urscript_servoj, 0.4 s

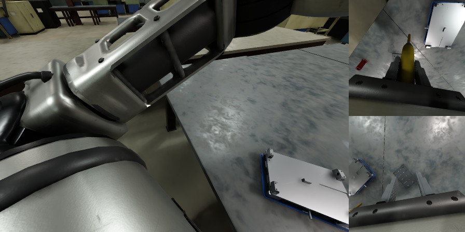R joints 113 94 -81 100 -91 102 16, 366 -518 292, 34 -6 -94, -17 -99 0, 44. L joints 117 -14 -85 78 112 -78 14, 310 -216 294, 5 -28 -96, 99 17 0, 34. Torso joints 339. Base. Head 44 45. Camera 98 56 454, 50 49 -71, 70 -72 0
servoj([1.9663, 1.6339, -1.4099, 1.7528, -1.5949, 1.7820, 0.2755]) # right
rq_move(152) # right
servoj([2.0476, -0.2462, -1.4756, 1.3555, 1.9575, -1.3555, 0.2417]) # left
rq_move(177) # left
set_torso([0.339])
set_base([0.000, 0.000, 0.0000])
set_head([0.7715, 0.7904])

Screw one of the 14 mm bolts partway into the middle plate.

servoj([1.9552, 1.6013, -1.4130, 1.7420, -1.5924, 1.7704, 0.2755]) # right
servoj([2.0447, -0.2214, -1.4777, 1.3772, 1.9552, -1.3543, 0.2619]) # left
rq_move(255) # left
set_base([0.000, 0.000, -0.2148])
